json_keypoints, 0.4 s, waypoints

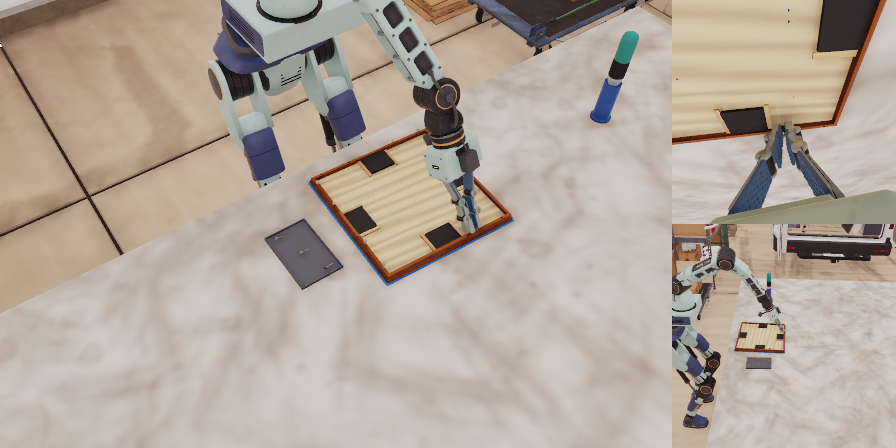R 641 40 38, 46 6 -89, -14 99 0, 6. Base. Camera 1214 -657 1099, -53 34 -78, 56 83 -1
{"arm": {"points": [585.9, 32.5, 144.5, 642.4, 26.5, 38.0, 638.7, 52.8, 37.9]}, "base": [0.0, 0.0, 0.000]}

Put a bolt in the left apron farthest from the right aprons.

{"arm": {"points": [585.9, 32.5, 144.6, 642.6, 24.9, 38.1, 638.6, 54.3, 37.9]}, "base": [0.0, 0.1, 0.000]}
